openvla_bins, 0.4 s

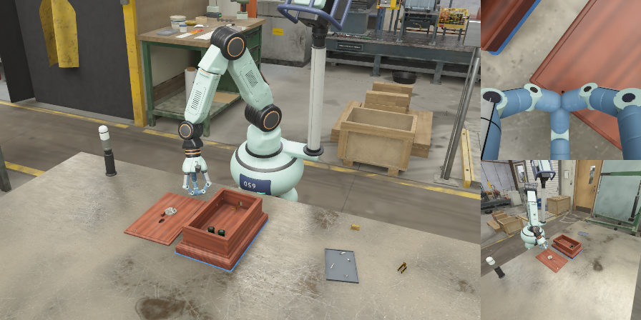R -166 134 1659, 8 99 14, -96 4 27, 0, tips 0 -8 133, 7 4 133, -6 3 131. Base. Camera 907, 2 -89 -45

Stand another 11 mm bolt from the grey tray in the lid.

127 126 131 128 128 128 0 128 127 129 127 129 129 131 127 125 128 128 128
